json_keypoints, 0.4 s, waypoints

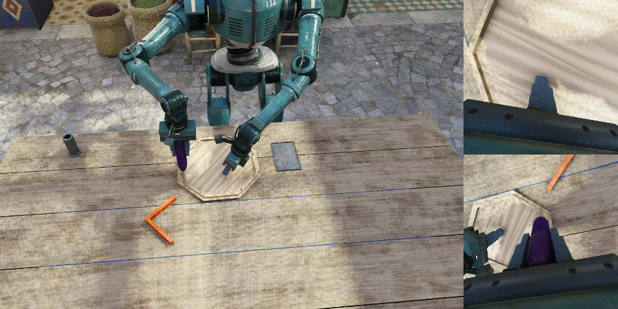R 549 -286 185, 0 -1 -100, -1 -100 1, 33. L 515 -134 24, -2 -38 -93, -87 47 -17, 0. Base. Camera 1358 -194 1064, -66 6 -75, 9 100 0
{"right": {"points": [548.0, -284.8, 304.8, 548.8, -259.2, 184.5, 548.4, -312.7, 185.0]}, "left": {"points": [517.1, -88.8, 135.5, 506.1, -129.4, 22.7, 523.4, -138.7, 26.1]}, "base": [0.0, 0.0, 0.000]}

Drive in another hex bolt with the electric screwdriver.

{"right": {"points": [549.0, -285.8, 299.5, 549.2, -275.9, 179.5, 549.0, -295.9, 179.5]}, "left": {"points": [518.0, -88.7, 131.8, 507.2, -128.6, 18.7, 524.5, -138.0, 22.1]}}
